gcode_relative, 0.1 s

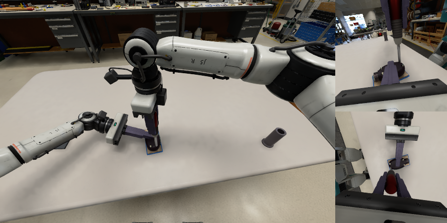R 410 48 176, 0 0 -100, 98 -18 0, 30. L 446 72 57, -8 -95 -31, -100 9 0, 0. Base. Head 0 47. Camera 149 0 534, 68 0 -73, 0 -100 0

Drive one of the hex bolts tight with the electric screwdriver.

T1 G91 G1 X-0.3 Y0.0 Z-0.4 A0.0 B0.0 C0.0 S0.0
T2 G91 G1 X0.0 Y0.0 Z0.0 A0.0 B0.0 C0.0 S0.1
